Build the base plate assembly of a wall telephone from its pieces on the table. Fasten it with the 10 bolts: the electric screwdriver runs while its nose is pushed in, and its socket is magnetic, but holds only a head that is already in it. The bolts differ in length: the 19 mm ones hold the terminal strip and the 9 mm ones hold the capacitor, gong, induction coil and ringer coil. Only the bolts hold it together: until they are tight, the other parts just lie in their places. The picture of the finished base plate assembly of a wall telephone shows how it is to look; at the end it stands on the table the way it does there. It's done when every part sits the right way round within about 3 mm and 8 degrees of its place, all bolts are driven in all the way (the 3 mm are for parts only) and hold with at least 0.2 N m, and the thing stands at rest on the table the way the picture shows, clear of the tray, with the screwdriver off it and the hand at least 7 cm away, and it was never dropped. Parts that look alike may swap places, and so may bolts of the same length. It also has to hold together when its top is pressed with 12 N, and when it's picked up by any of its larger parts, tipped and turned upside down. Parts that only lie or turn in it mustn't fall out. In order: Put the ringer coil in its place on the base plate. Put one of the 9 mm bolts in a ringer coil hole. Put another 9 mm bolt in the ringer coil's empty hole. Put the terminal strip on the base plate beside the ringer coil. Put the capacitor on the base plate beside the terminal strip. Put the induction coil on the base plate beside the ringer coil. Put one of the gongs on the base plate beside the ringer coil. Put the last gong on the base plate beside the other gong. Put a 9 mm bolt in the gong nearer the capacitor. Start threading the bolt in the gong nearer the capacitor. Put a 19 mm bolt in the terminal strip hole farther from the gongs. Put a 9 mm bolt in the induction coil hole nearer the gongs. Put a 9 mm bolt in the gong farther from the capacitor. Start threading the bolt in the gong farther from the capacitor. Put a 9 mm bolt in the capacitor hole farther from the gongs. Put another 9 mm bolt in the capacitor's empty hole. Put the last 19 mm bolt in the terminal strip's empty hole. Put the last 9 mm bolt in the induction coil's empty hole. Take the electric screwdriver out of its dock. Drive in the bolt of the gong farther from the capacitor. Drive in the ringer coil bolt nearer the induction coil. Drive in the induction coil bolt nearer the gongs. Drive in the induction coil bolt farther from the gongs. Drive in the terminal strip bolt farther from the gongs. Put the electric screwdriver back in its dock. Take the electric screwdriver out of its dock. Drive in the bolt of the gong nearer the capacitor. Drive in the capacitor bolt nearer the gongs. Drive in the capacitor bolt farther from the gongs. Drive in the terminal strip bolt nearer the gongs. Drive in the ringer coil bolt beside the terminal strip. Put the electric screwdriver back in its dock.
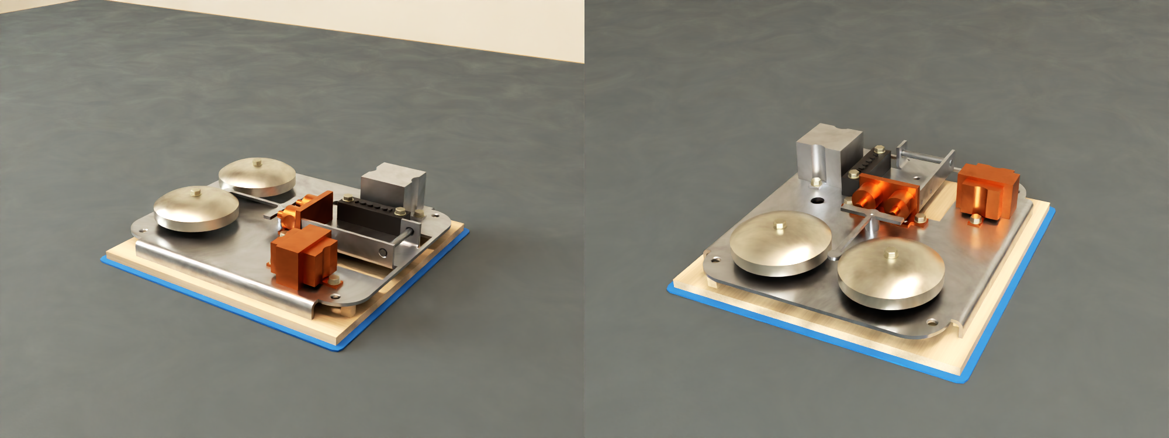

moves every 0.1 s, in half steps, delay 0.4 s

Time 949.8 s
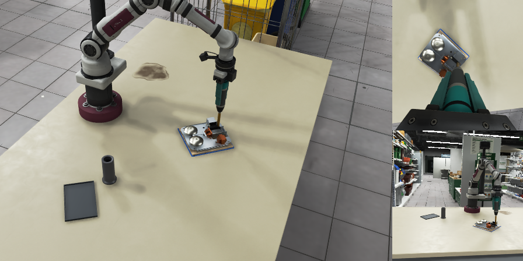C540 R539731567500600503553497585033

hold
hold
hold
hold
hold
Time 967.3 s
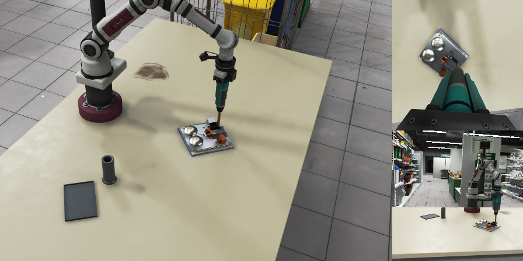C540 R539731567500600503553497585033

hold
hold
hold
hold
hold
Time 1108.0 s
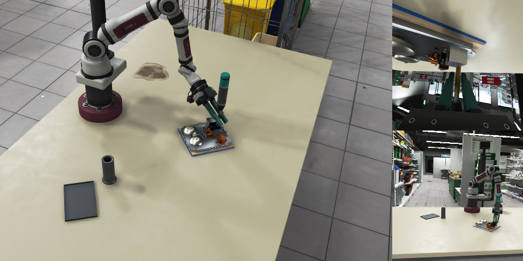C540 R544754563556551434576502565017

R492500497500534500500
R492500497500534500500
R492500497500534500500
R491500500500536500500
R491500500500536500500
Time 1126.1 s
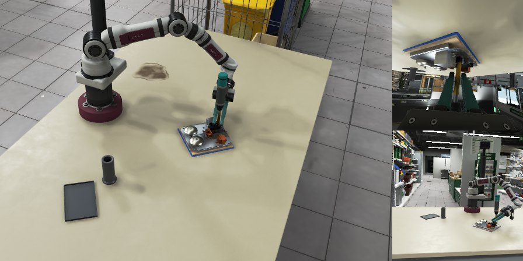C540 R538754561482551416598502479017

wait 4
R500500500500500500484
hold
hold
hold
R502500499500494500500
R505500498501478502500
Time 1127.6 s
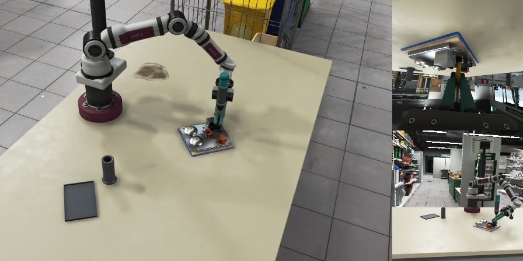C540 R539754561488551415599502487010

R510498502501468502500
R510498502501466502500
R509498505500466500500
R509498505500468500500
R509498505500468500500
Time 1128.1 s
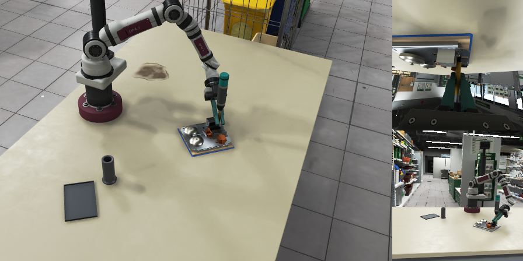C540 R541754561515550415598501518010

R507500506500466500500
R507500506500466500500
R504500505501474502500
R502500504501488502500
hold
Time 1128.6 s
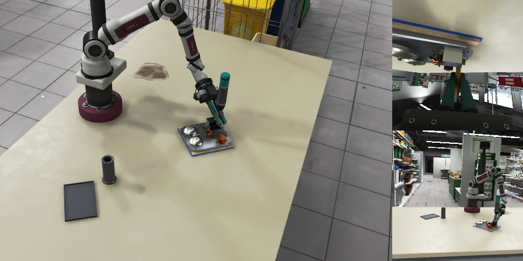C540 R543754562544551426585501552010

hold
hold
hold
R500500500500500500514
R500500500502500499506
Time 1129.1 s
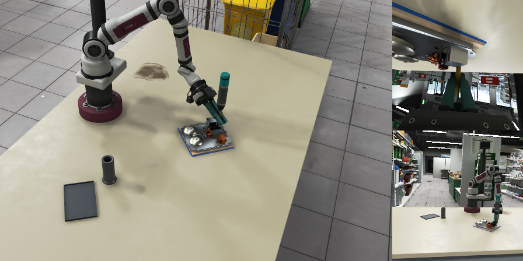C540 R545754563558551436574502567010

R500500500502502499500
hold
hold
hold
R499500498500508500500
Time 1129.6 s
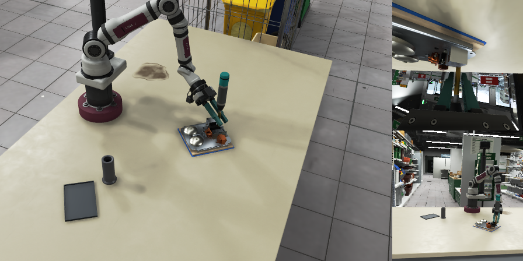C540 R545754563558551436573502568018

R496500495500522500500
R494498496500532500500
R494498496500536500500
R493500494500536500500
R492500497500534500500
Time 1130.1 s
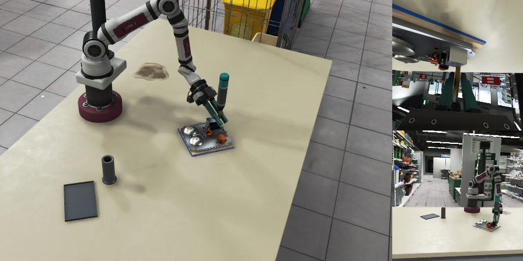C540 R544754563556551434576501565016

R492500497500534500500
R492500497500536500500
R492500497500536500500
R490500498500534500500
R490500498498534501500
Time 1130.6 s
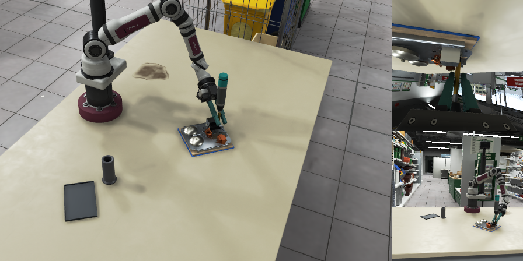C540 R542753562532551420592501538016

R493500499498534501500
R493500499500534500500
R491500500500534500500
R492500501500526500500
R496500502499512498500
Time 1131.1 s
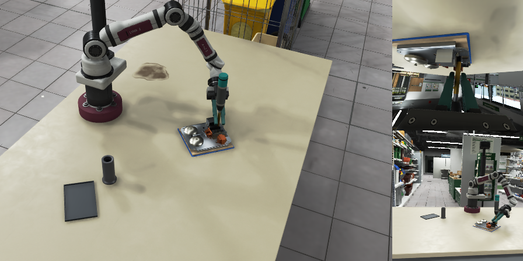C540 R540753561503551414600502505016

hold
R502500499500500500500
hold
hold
hold
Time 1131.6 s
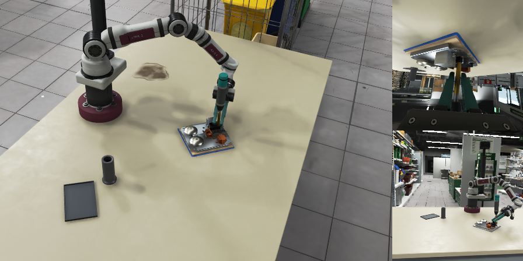C540 R538754561482551416598501479016

hold
hold
hold
R500500500500500500484
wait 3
R500500500
hold
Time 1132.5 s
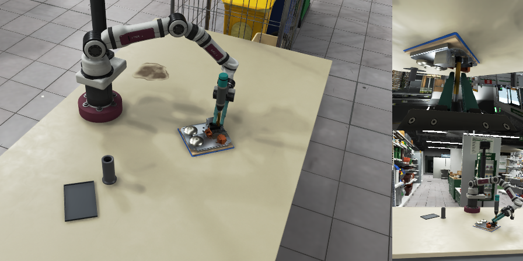C540 R538754561482551416598501479016

R500500500500498500500
R504500498500484500500
R507500497500472500500
R508500499500466500500
R508500499498466501500
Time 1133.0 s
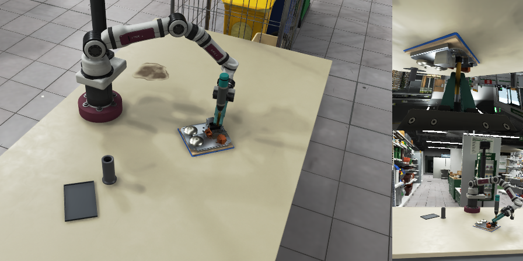C540 R538754561482551416598502480010

R508500499498466501500
R509500500500468500500
R509500500500468500500
R509500500501466502500
R510500502501466502500
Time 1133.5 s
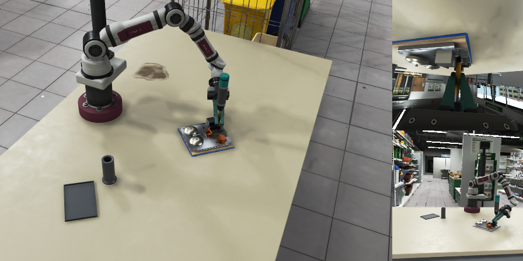C540 R540754561507551414600501508010

R510498502498466501500
R510498502500466500500
R510500502501468502500
R508498503501468502500
R508498503500470500500
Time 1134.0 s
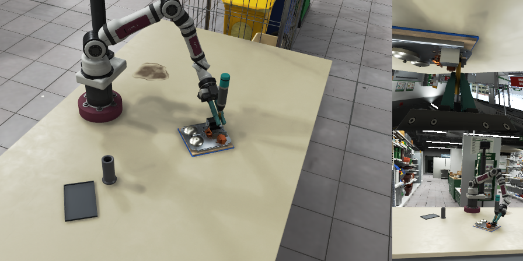C540 R543754562535550421591501541010

R505498502500482500500
hold
hold
hold
hold
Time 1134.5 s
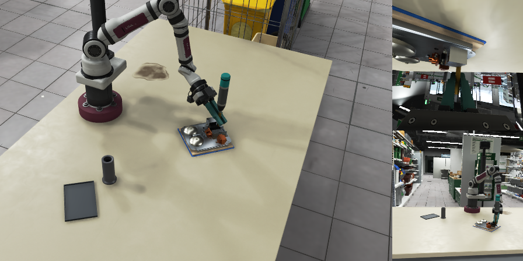C540 R544754563557551435575501567010

R502500499500500500515
R502498499500500500506
hold
hold
R499500498500504500500
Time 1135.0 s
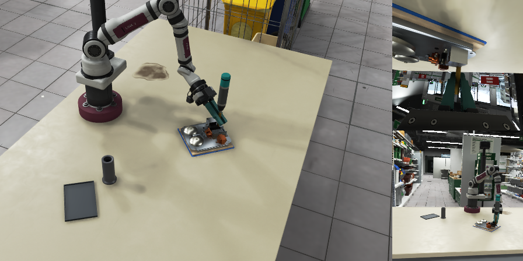C540 R544754563558551436574502567010

R498500496500516500500
R496500495500528500500
R492500497500534500500
R492500497500536500500
R492500497500536500500
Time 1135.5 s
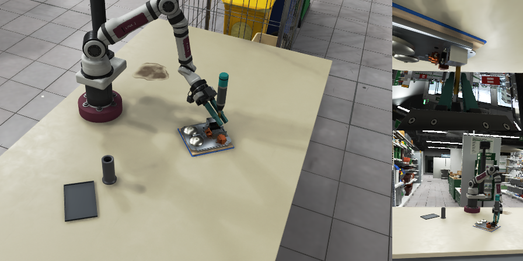C540 R544754562556551434576502565016

R490500498500534500500
R490500498500534500500
R492502497500534500500
R492500497500534500500
R492500497500534500500
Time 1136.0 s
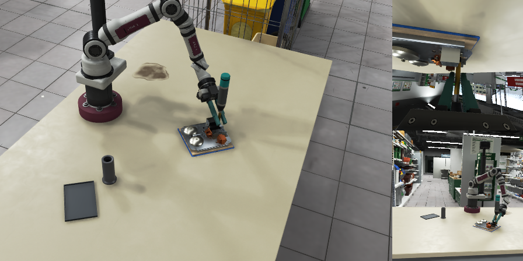C540 R542754561532551420593501538016

R493500499500536500500
R491500500500536500500
R491500500500534500500
R493500499500532500500
R496500500500518500500
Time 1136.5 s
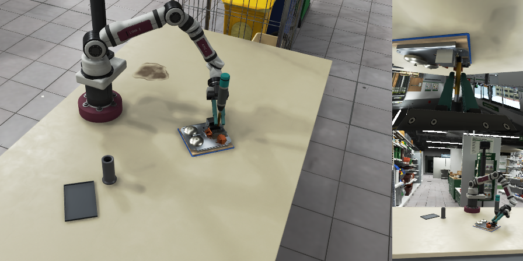C540 R540754561504551414600502505016

hold
hold
hold
hold
hold
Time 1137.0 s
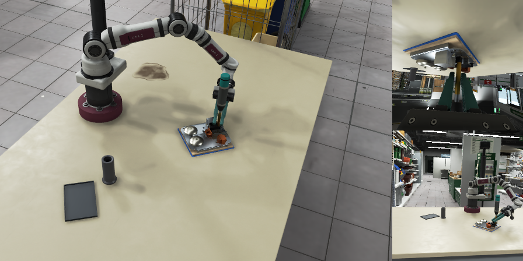C540 R538754561482551416598502480016

hold
R500500500500502500500
hold
hold
hold
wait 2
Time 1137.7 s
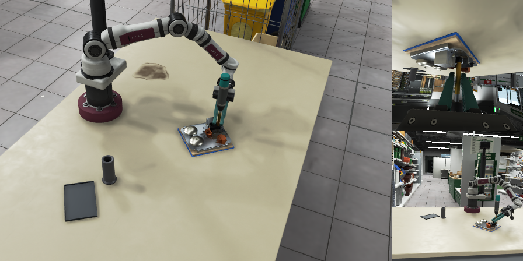C540 R538754561481551416598502479016

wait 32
R500500500500500500484
hold
hold
hold
hold
hold
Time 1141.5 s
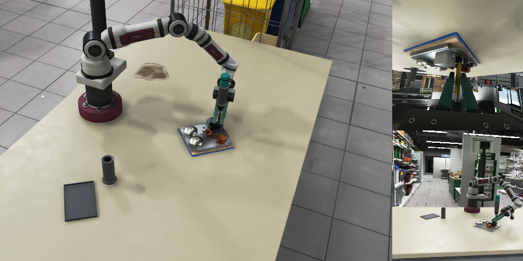C540 R538754561481551416598502479013

hold
hold
hold
hold
hold
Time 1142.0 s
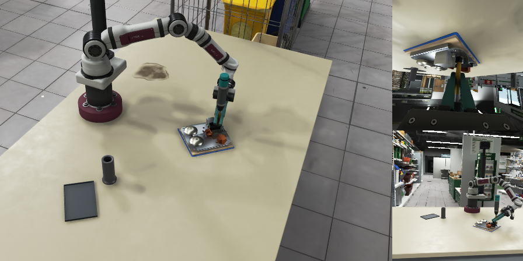C540 R538754561481551416598502479010

hold
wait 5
R500498500
hold
R500496500
R500494500
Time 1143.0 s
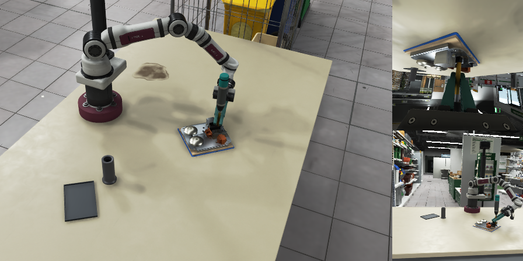C540 R538754561481551416598502479010

R500492500
hold
R498490501
hold
hold
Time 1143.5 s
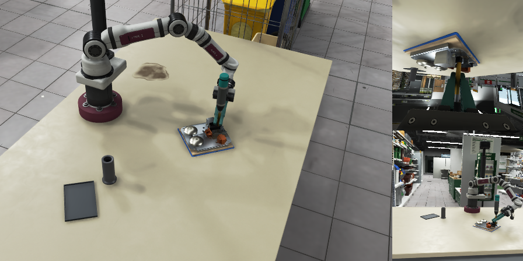C540 R538754561481551416598502479010

R500492500
hold
hold
hold
hold
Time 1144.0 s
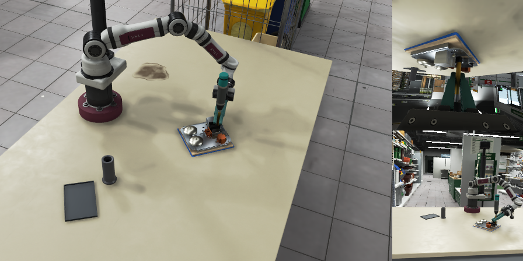C540 R538753561481551416598502479010

hold
hold
hold
hold
hold
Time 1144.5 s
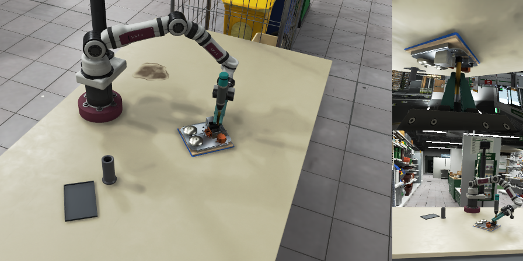C540 R538752561481551416598502479010

hold
hold
hold
hold
hold
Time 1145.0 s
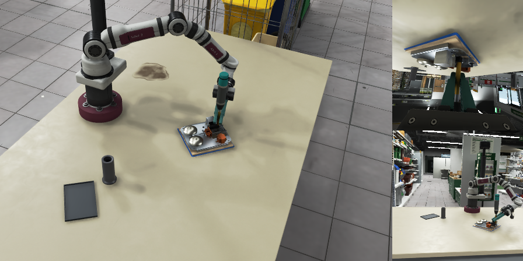C540 R538752561481551416598502479010

hold
hold
hold
hold
hold
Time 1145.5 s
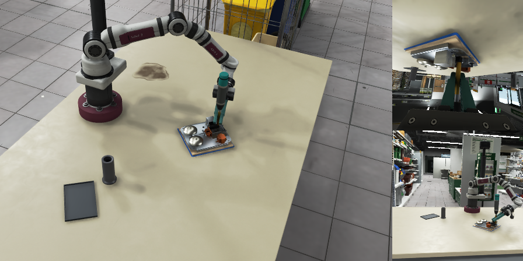C540 R538752561481551416598502479010

hold
hold
hold
hold
hold
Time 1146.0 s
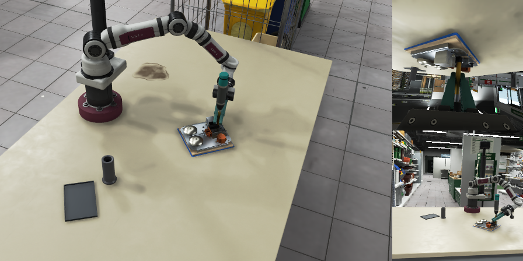C540 R538752561481551416598502479010

hold
hold
hold
hold
hold
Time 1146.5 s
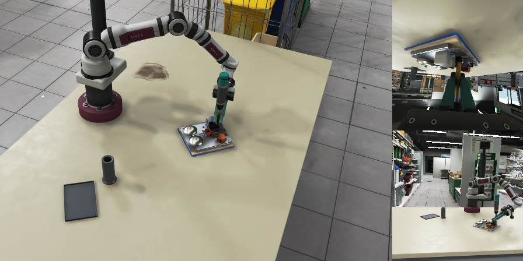C540 R538752561481551416598502479010

hold
hold
hold
hold
hold
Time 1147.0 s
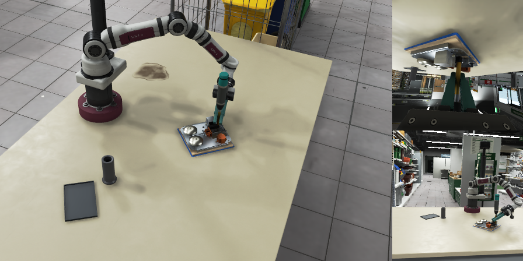C540 R538752561481551416598502479010

hold
hold
hold
hold
hold
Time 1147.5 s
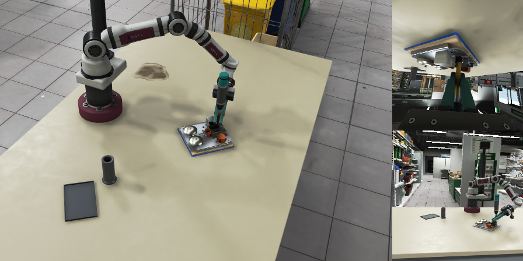C540 R538752561481551416598502479010

hold
hold
hold
hold
hold
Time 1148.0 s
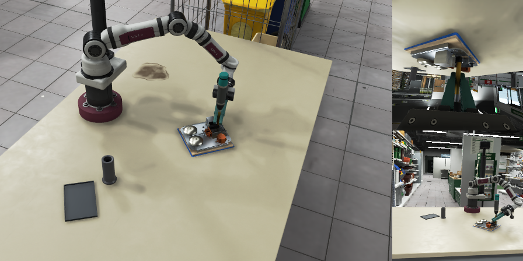C540 R538752561481551416598502479010

hold
hold
hold
hold
hold
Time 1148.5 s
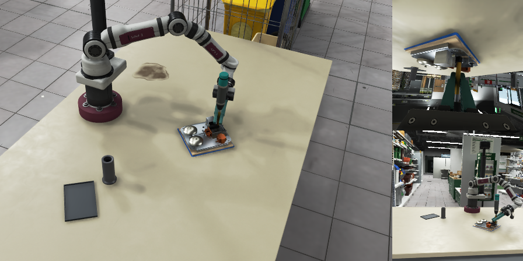C540 R538752561481551416598502479010

hold
hold
hold
hold
hold
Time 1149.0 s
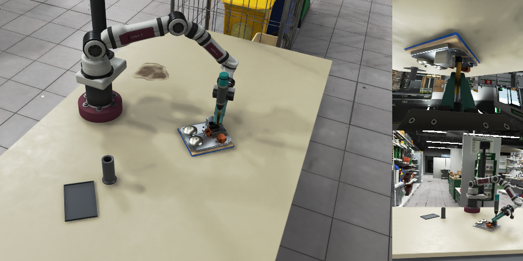C540 R538752561481551416598502479010

hold
hold
hold
hold
hold
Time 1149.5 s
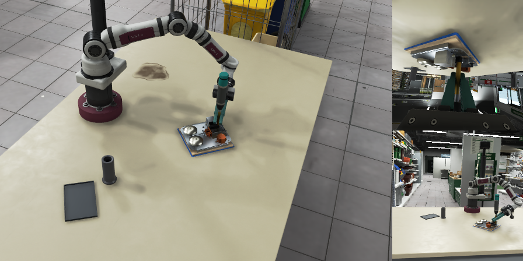C540 R538752561481551416598502479010

hold
hold
hold
R501498502
R501500502
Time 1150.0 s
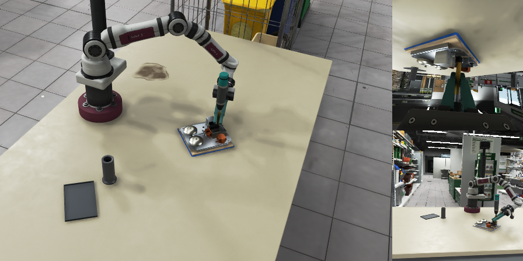C540 R538752561481551416598502479010

R501502502
R501502502
R501504502
R501506502
hold
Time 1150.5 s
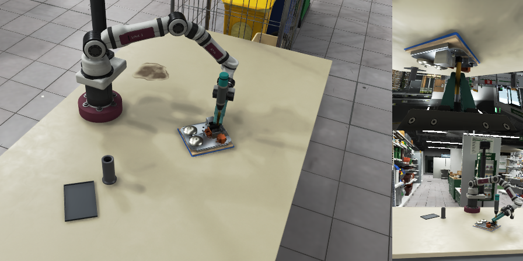C540 R538753561481551416598502479010

R501504502
hold
hold
hold
hold
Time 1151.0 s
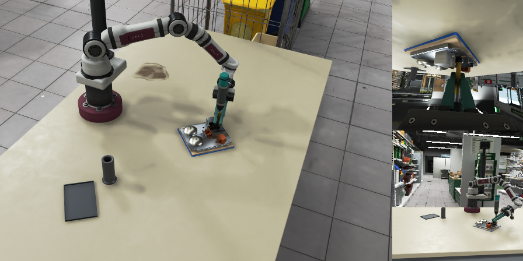C540 R538753561481551416598502479010

hold
hold
hold
hold
hold
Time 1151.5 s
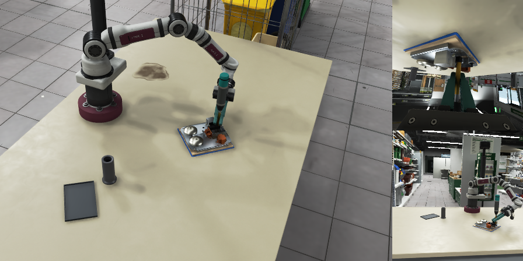C540 R538753561481551416598502479010

hold
hold
hold
hold
hold
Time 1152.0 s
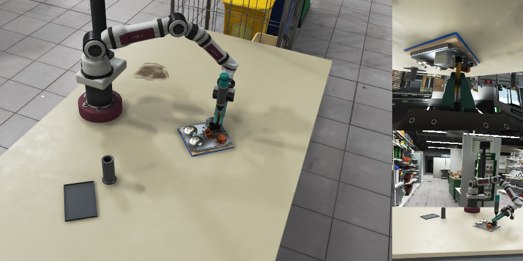C540 R538753561481551416598502479010

hold
hold
hold
hold
hold
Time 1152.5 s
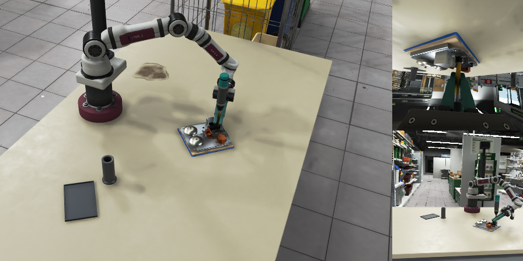C540 R538753561481551416598502479010

hold
hold
hold
hold
hold
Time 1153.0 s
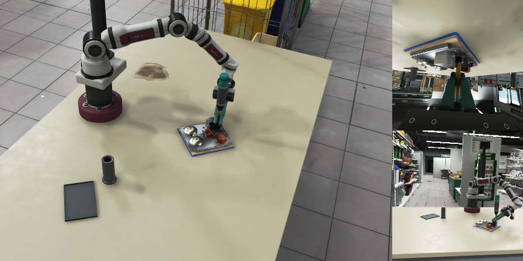C540 R538753561481551416598502479010

hold
hold
hold
hold
hold
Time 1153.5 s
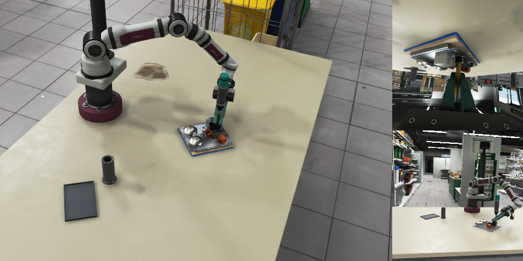C540 R538753561481551416598502479010

hold
hold
hold
hold
hold
